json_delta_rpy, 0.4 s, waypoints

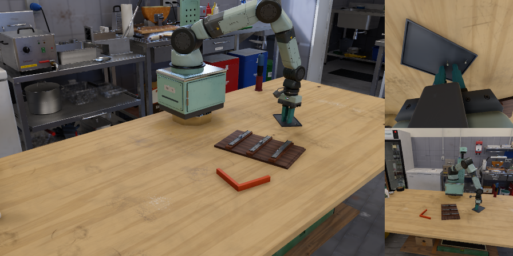R 338 290 19, 0 -7 -100, 100 0 0, 19. Camera 1220 -1065 647, -69 60 -40, 66 75 0

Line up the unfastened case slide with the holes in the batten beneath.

{"arm": {"position": {"x": 0.0, "y": 0.0, "z": 1.0}, "grip": 0.13}}
